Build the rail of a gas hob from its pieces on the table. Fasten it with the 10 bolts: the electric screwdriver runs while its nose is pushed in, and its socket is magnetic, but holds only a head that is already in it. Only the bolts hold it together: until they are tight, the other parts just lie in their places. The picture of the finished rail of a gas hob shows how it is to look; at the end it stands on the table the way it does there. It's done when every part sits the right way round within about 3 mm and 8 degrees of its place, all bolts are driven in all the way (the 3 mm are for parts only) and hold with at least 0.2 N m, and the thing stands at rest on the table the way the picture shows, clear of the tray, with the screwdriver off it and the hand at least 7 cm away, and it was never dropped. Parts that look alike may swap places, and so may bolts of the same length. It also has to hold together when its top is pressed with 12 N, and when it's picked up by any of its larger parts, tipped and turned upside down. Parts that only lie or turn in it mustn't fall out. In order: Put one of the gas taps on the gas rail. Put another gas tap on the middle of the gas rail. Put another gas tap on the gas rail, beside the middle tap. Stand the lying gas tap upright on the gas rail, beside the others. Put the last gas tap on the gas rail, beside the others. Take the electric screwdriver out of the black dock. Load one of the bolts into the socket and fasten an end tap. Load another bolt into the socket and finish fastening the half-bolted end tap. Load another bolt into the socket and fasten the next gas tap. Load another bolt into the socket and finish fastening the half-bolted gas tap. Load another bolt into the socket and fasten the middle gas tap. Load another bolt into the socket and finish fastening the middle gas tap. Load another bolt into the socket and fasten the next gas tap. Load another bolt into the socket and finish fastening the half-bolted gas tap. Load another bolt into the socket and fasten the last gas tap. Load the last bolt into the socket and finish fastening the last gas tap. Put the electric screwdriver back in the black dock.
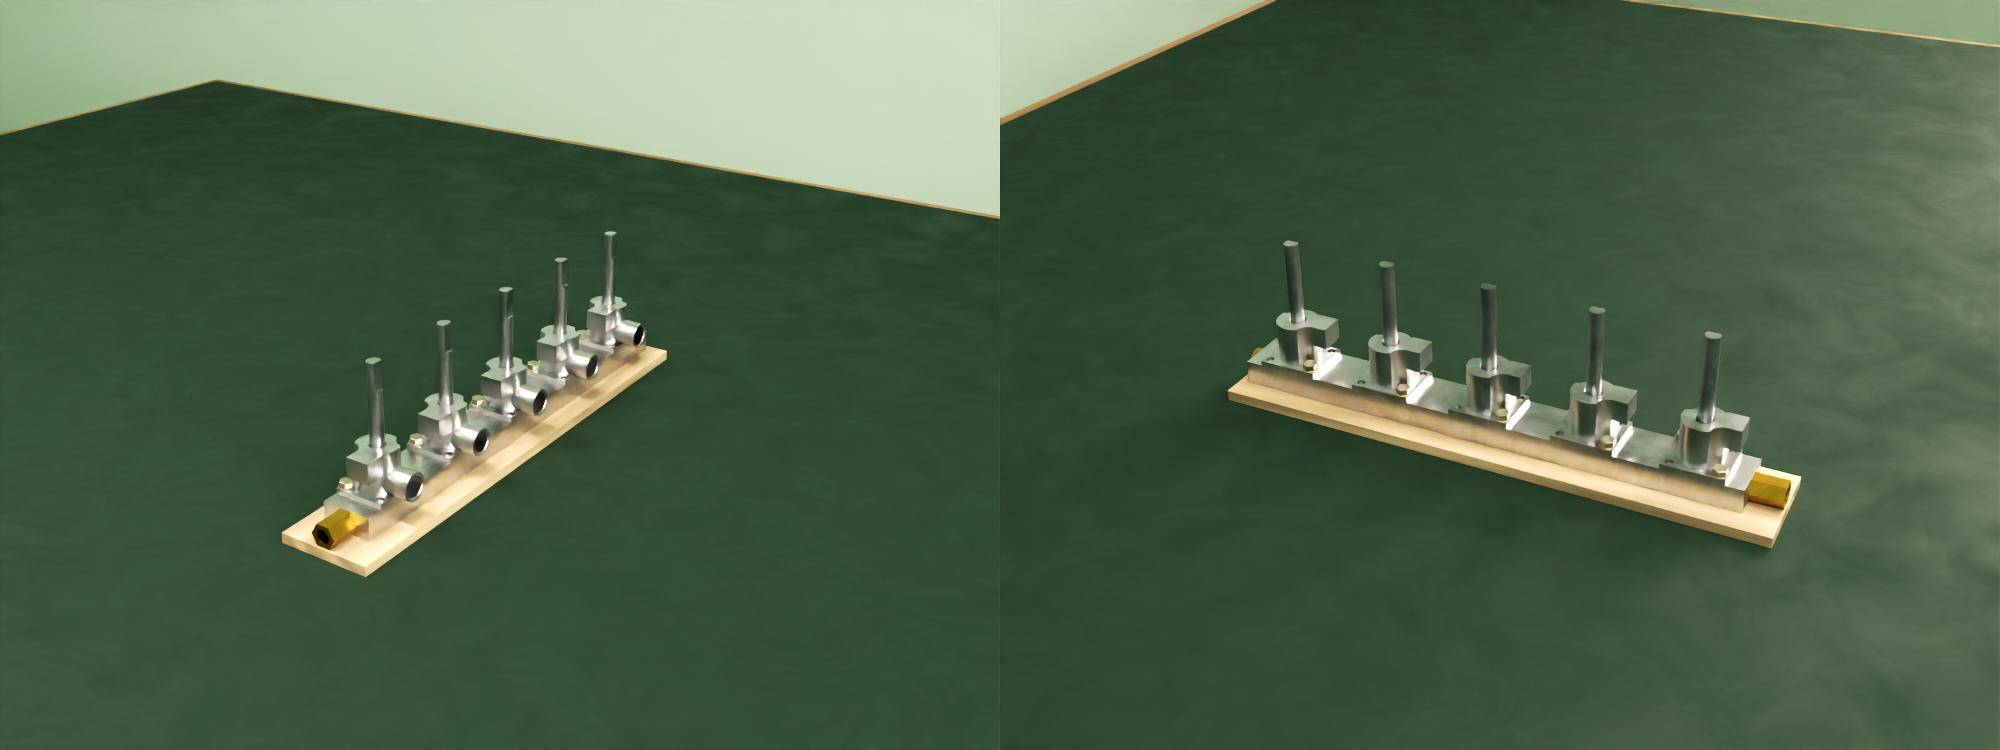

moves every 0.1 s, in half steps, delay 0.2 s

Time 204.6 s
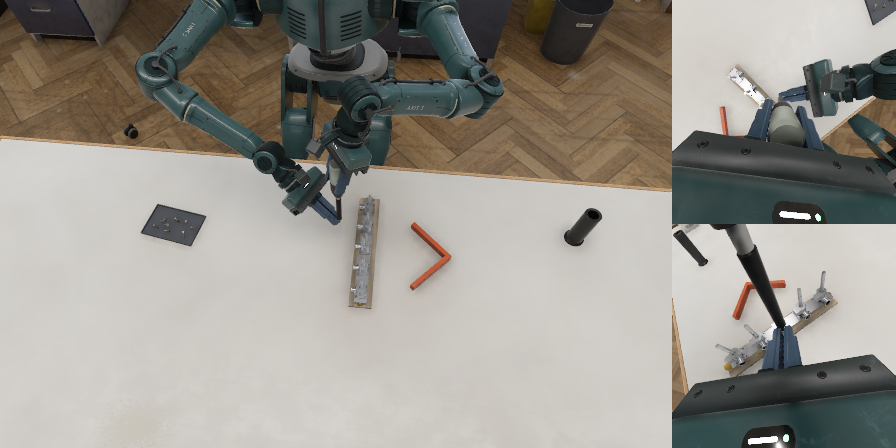C559 R492728391571554455445503416003e394670451 L491691391480597487446500584032e565666429

L502500500500464500500
L502502500500464500500
R498498500 L500502500500464500500
L500498500500464500500
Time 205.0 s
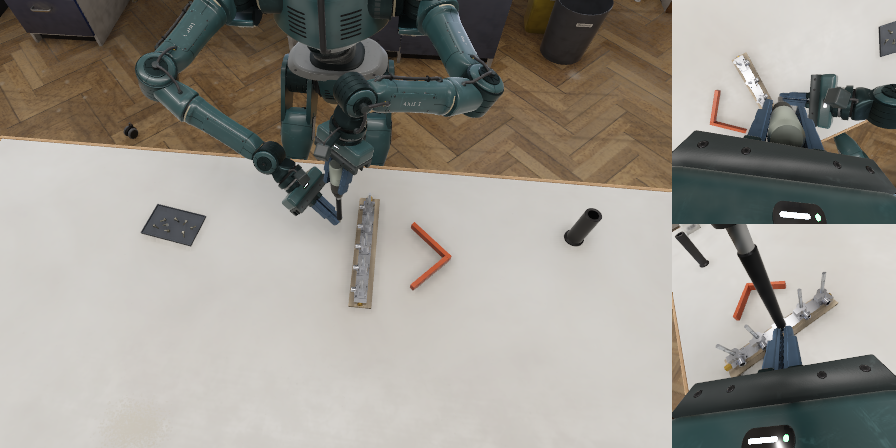C559 R492728391571554455445503416003e394669451 L491691391484597483427500569032e565665429

L502498500500464500500
L504498500500464502500
L504500500500464500500
L502498500500464500500
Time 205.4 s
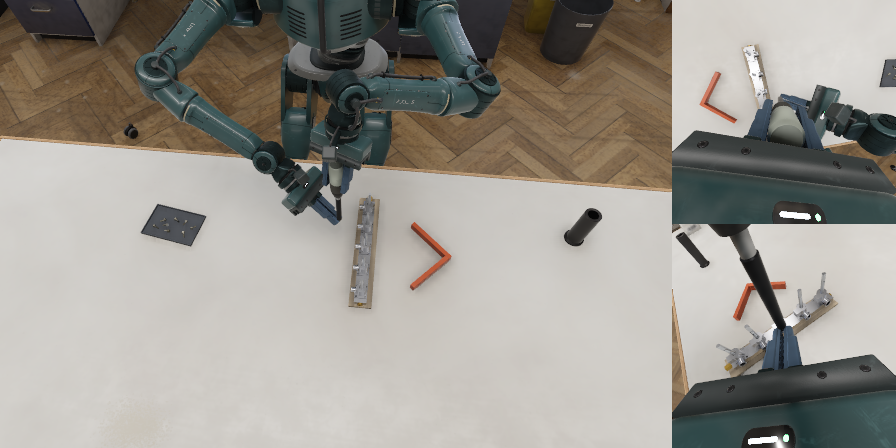C559 R492727391572554455446503416003e394669451 L491691390489597478411501546032e563665429

L500498500500476500500
L500496500
hold
hold
